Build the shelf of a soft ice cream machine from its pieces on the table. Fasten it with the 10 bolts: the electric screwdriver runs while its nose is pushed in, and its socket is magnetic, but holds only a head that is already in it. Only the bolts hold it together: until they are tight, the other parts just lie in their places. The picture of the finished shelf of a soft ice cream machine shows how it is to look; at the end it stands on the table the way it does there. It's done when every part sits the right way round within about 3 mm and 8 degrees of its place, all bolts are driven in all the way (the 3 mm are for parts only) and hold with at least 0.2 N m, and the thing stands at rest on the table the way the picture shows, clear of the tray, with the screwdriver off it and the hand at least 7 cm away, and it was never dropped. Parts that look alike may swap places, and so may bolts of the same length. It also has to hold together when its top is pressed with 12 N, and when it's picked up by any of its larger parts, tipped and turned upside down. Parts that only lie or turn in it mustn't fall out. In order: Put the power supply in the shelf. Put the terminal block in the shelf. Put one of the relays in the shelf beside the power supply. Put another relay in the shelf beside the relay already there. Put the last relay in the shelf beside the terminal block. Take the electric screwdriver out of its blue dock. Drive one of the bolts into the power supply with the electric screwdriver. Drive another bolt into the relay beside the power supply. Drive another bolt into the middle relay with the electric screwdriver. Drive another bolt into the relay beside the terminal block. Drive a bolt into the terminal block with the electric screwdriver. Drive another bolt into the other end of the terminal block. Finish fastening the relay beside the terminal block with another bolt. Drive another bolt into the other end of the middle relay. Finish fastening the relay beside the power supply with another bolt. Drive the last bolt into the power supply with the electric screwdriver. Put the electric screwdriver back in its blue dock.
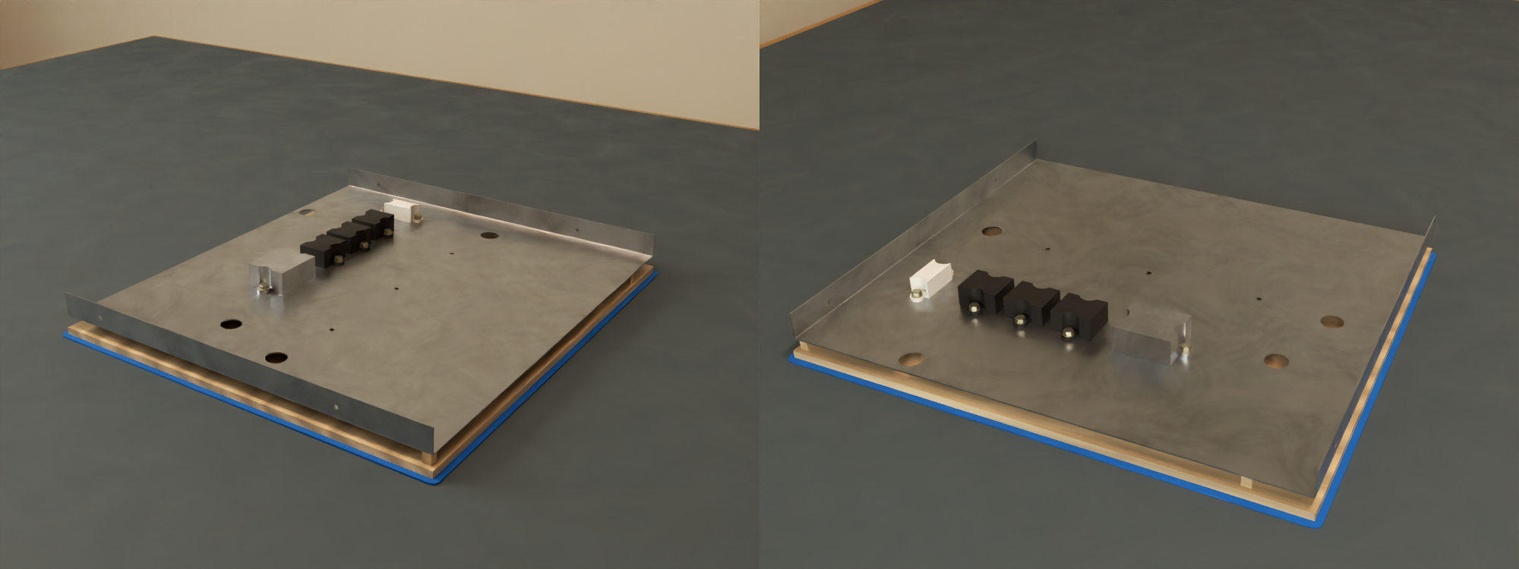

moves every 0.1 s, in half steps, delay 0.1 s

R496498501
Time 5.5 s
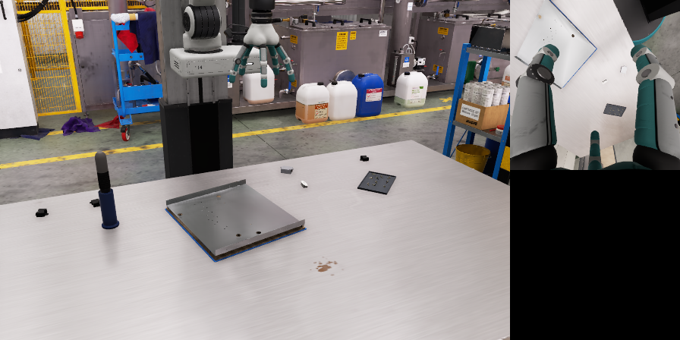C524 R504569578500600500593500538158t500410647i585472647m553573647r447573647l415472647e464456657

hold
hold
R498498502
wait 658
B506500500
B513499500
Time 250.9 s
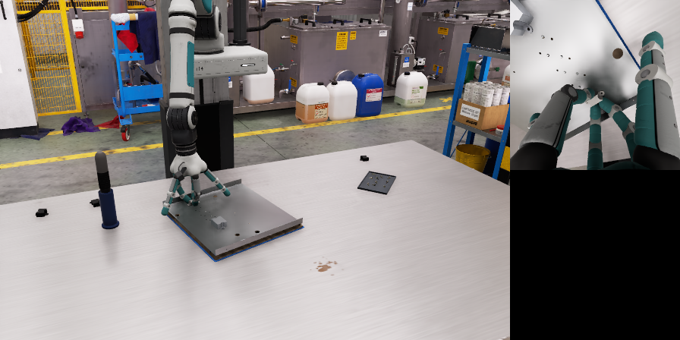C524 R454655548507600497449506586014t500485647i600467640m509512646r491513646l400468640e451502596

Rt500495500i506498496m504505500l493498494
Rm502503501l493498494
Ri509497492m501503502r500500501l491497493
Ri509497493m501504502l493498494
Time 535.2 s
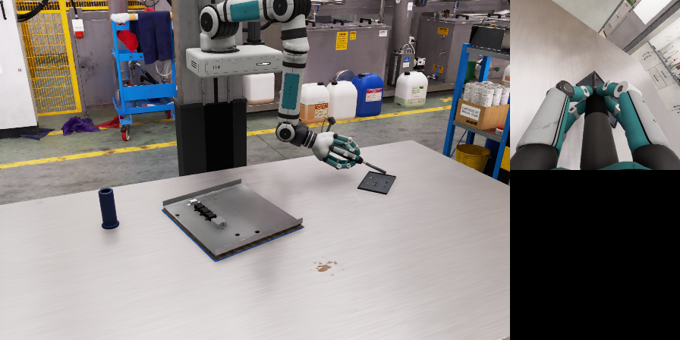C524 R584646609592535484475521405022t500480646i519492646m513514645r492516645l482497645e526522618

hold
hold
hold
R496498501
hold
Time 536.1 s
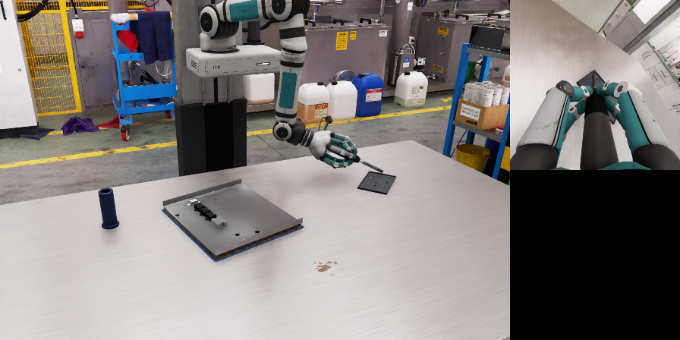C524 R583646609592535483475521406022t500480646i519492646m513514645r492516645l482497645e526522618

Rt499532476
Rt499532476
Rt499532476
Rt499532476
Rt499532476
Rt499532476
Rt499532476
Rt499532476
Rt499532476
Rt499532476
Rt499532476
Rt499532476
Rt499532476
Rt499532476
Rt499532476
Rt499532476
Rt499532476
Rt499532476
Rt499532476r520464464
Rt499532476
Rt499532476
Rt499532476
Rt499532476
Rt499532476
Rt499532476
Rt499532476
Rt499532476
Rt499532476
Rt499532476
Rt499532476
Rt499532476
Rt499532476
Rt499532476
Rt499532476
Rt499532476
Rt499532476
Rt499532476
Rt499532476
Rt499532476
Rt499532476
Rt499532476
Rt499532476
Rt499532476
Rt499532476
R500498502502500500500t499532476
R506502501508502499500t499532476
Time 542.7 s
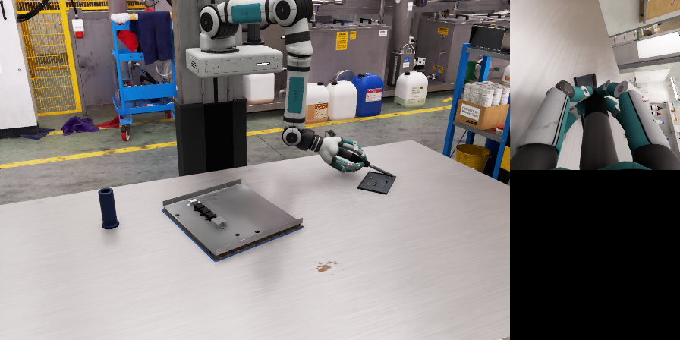C524 R591649607593534485499462407022t500481646i519492646m513514645r492516645l482498645e529526620

R500498502469484508500t499532476
R499498504500496502500t499532476
R499500504528508497500t499532476
R499500504544516494500t499532477
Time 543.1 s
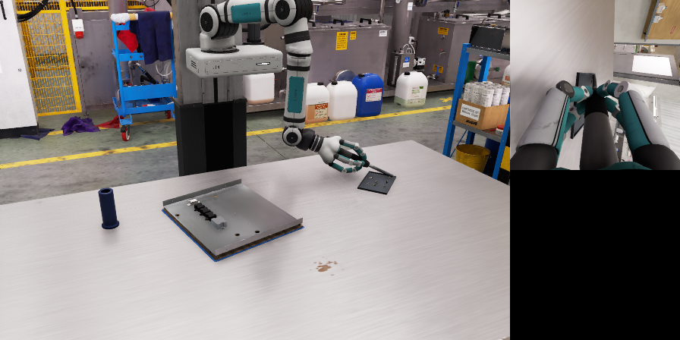C524 R591650607593535486507447415022t500481646i519492646m513514645r492516645l482498645e529526620

R501500504550518493500t499532477
R500500502552520495500t499532476
R500500502552520495500t499532476
R501500504550520493500t499532476
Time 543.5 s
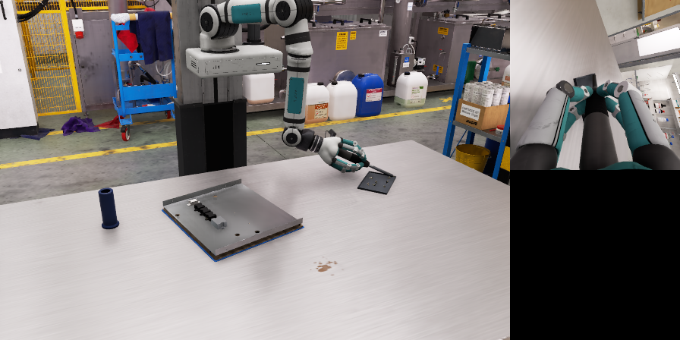C524 R591650607593534484491480403022t500480646i519492646m513514645r492516645l483498645e530526621

R501500504550520493500
R500498502552520493500
R500498500548518496500
R500498502540514495500
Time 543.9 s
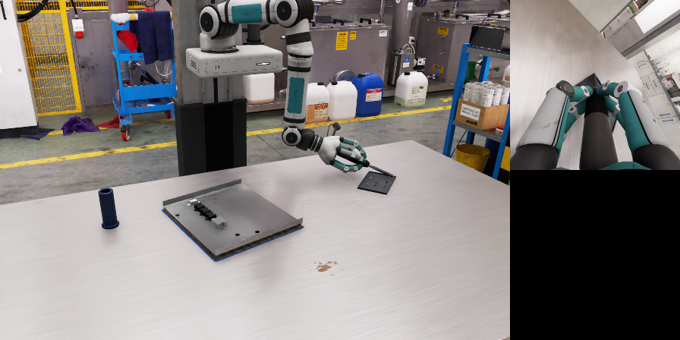C524 R591650607592534482476516404022t500480646i519492646m513514645r492516645l483498645e530526621

R500498502524508498500
R498498502498498502500
R496494503481490505500
R490490502483490505500
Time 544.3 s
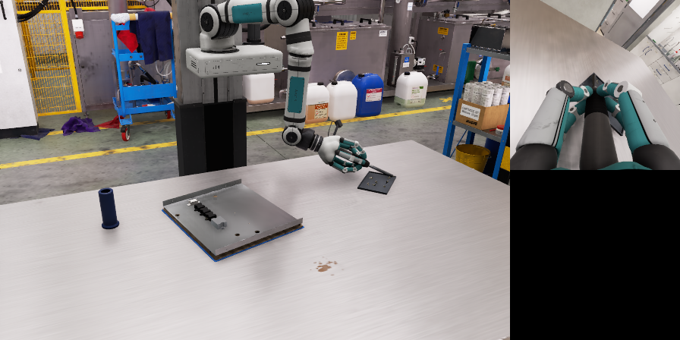C524 R591649608592534482472527408022t500480646i519492646m513514645r492516645l483497645e530526621

R484486501492494503500m473468464
R476484502t499532476
R473482507
R473484507
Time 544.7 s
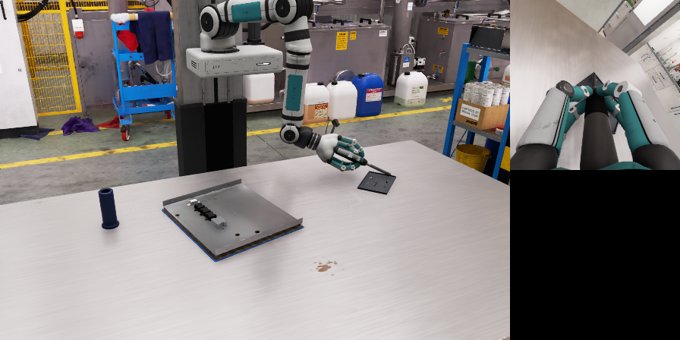C524 R588647608592535483476518405022t500480646i519492646m513514645r492516645l482497645e528523620

R478486504
R486492502
hold
Rt499532476
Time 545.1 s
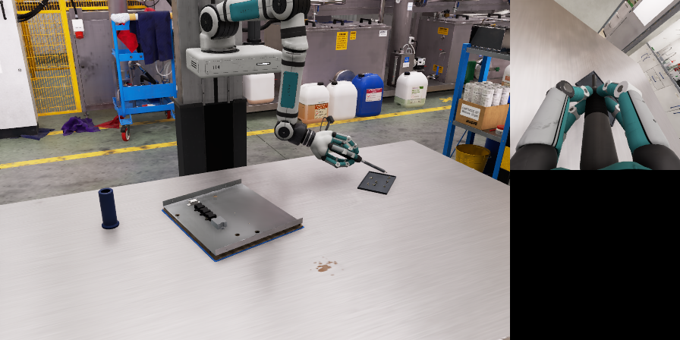C524 R584645609592535483476519405022t500480646i519492646m513514645r492516645l482497645e527522619

Rt499532476
Rt499532476
Rt499532476
Rt499532476
Rt499532476
Rt499532476
Rt499532476
Rt499532477
Rt499532477
Rt499532476
Rt499532476
Rt499532476
Rt499532477
Rt499532477m473468465
Rt499532477
Rt499532476
Rt499532476
Rt499532477
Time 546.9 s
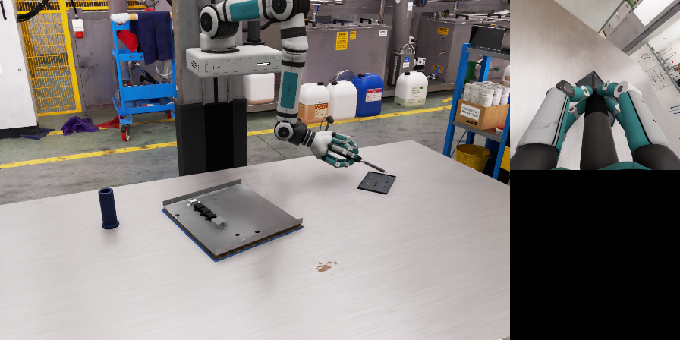C524 R584646609592535483476519405022t500480646i519492646m513514645r492516645l482497645e527522619

Rt499532477
Rt499532477
Rt499532477l542507462
Rt499532477
Rt499532476
Rt499532476
Rt499532477
Rt499532477
Rt499532477
Rt499532476
Rt499532476
R494490499498500502500t499532476
R485480497499502504500t499532477
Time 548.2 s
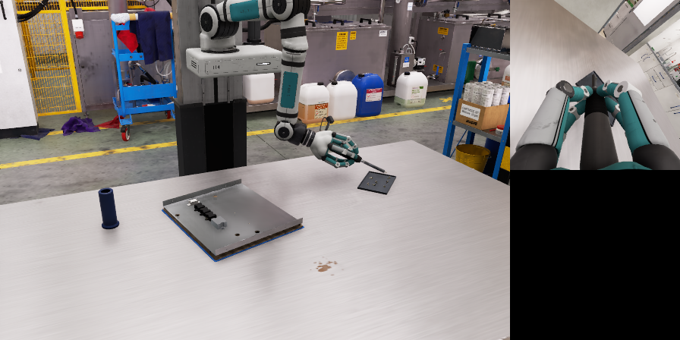C524 R584646609592535483476519405022t500480646i519492646m513514645r492516645l482497645e527522619

R468462491502508510500t499532477
R449442485505516519500t499532476
R433432475507520527500t499532476
R423434469508524531500t499532476
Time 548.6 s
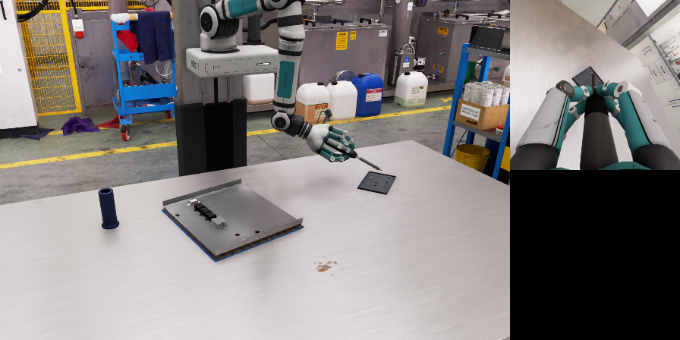C524 R576637606586545477466517407022t500480646i519492646m513514645r492516645l482497645e520503621

R418440464508528531500t499532476
R418444460510530531500t499532476
R415452458511532530500t499532476
R411460457511534528500t499532476
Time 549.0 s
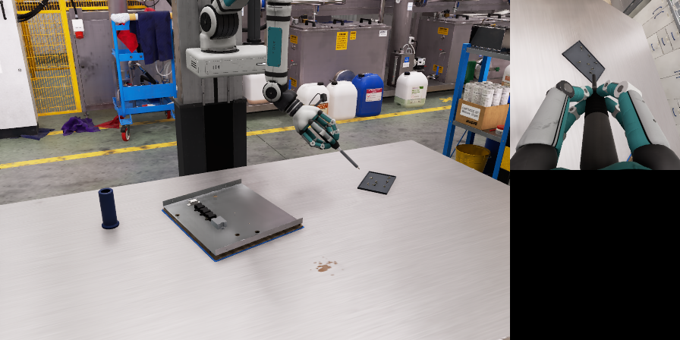C524 R559626598568565465445513417021t500480646i519492646m513514645r492516645l482497645e507482629

R408466453513536526500t499532476
R408470449514538524500t499532476
R409472443516540522500t499532476
R410474439516540520500t499532477
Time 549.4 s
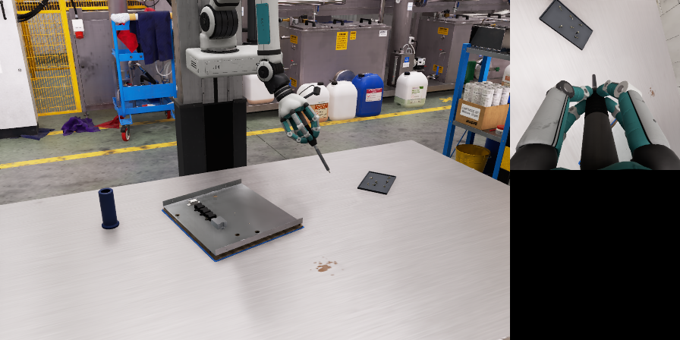C524 R539620588545579458424509436021t500480646i519492646m513514645r492516645l482497645e496471636

R412478436515538518500t499532477
R416480436515534518500t499532476
R430484447515526514500t499532476
R455490465510516508500t499532477
